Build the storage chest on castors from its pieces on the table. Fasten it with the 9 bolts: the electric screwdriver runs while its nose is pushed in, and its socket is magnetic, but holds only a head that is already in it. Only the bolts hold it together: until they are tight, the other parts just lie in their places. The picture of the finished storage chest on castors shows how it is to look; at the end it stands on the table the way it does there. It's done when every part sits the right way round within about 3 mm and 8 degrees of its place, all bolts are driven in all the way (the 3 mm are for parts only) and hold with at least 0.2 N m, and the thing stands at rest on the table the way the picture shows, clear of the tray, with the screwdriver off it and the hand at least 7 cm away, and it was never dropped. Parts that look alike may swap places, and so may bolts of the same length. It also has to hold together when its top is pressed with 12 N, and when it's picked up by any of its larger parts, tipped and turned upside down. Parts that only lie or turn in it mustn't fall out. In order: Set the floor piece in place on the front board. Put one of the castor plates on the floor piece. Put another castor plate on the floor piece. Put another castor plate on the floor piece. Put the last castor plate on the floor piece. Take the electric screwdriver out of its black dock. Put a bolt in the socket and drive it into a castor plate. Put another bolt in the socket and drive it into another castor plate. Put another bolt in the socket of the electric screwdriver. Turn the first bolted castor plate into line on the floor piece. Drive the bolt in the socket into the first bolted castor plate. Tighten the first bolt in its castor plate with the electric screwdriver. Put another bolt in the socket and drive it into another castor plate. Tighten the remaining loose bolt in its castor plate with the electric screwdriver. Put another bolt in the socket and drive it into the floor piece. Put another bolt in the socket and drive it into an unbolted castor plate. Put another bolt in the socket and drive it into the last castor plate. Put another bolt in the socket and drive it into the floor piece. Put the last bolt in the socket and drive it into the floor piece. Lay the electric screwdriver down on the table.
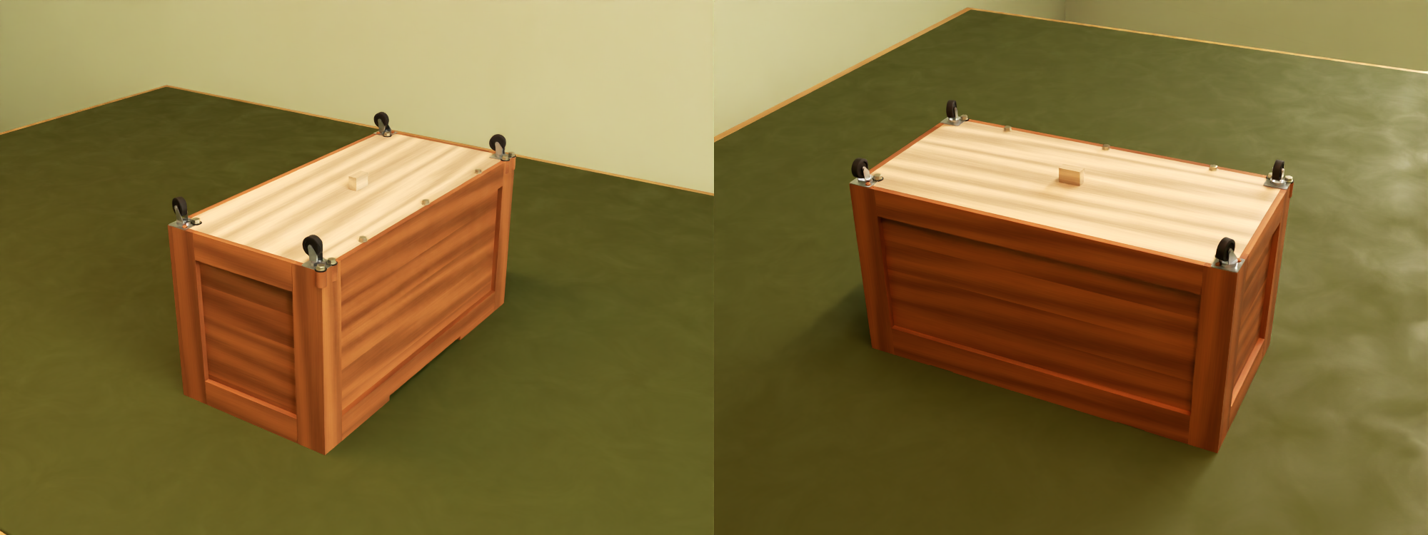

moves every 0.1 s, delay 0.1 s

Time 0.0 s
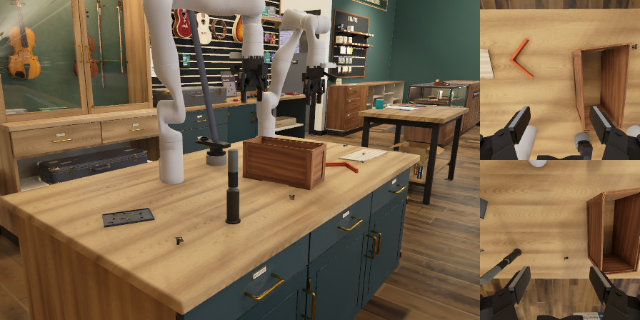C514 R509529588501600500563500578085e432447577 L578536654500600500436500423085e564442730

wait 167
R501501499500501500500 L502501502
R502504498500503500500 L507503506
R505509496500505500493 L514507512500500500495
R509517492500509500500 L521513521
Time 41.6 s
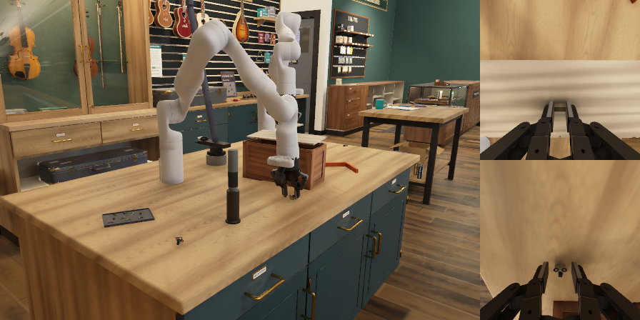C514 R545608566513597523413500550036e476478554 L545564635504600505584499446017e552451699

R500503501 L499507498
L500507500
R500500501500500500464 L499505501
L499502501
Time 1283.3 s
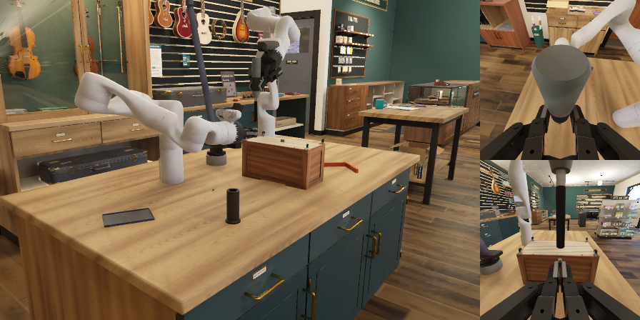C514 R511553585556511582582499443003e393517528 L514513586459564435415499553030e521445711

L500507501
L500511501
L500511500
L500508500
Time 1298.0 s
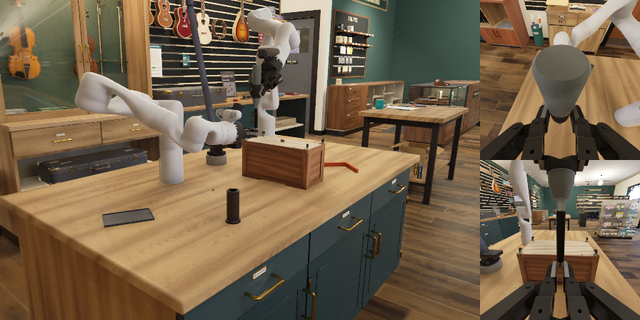C514 R511553585556511582583499444008e393517528 L514519586459564436415498553030e521445710

R489502487498500501500 L505494507499501500500
R483508485493500502500 L511498518500503500500
R481513488488499504500 L518506529500504500500
R483518496484498505500 L521511536500504500500
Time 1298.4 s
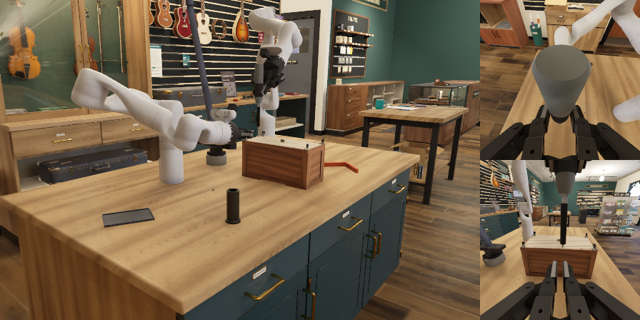C514 R504556579555520581583496444008e389512531 L519519593457564437417499556030e525443714

R485519503482497506500 L522515539500504500500
R485520506481497507500 L523516540500505500500e511495513
R485520506481497507500 L522516539500506500500
R486519506482496507500 L521516537501505500500
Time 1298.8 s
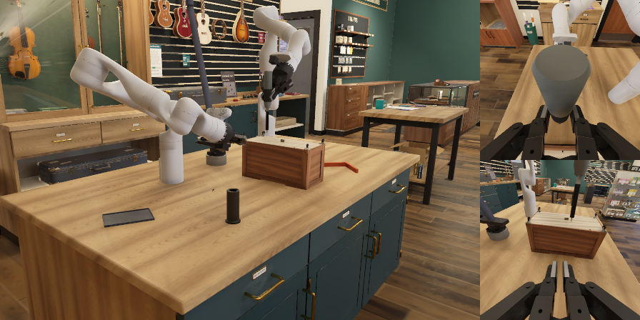C514 R498565581549545574586490449008e389496538 L528526609453564439421500561030e530441721

R487519507482496507500 L517517532501504500500
R487519507481496507500 L513518524
R486519506481495508500 L508517515500502500500
R485518505482495508500 L504513507
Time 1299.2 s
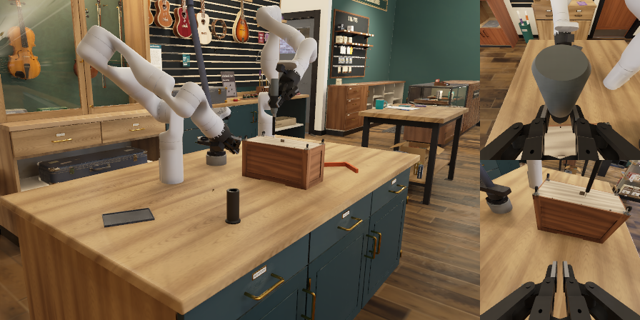C514 R492573584539568562590487458008e394480546 L534533620451564441423500564030e533440722

R485518506483495508500 L502508502
R485518506483494508500 L500503500501500500500
R485518506483494508500 L501500500
R485518506483494509500
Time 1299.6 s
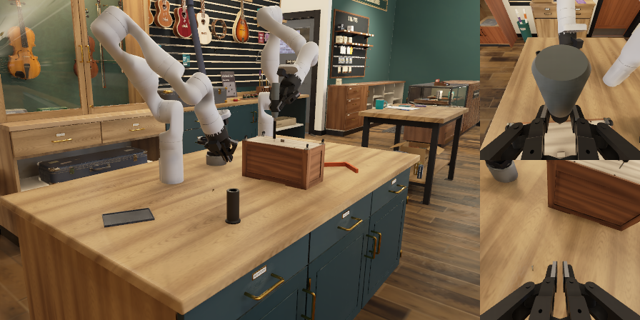C514 R486581586526585546594488469008e403466555 L534535620450565442424499565030e533441720

R486517507483494509500
R486517506483494509500
R485517506483493510500
R485516505484493510500
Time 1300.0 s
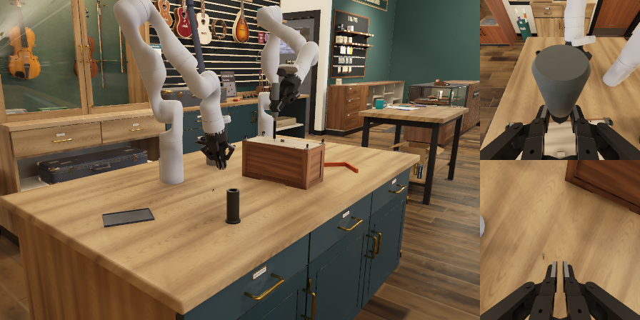C514 R480589589510596527598495480008e420453567 L534535620450565442424499565030e533441720

R487515505485493510505
R488515504486494509500
R488515504487495508500
R490518503490496507497
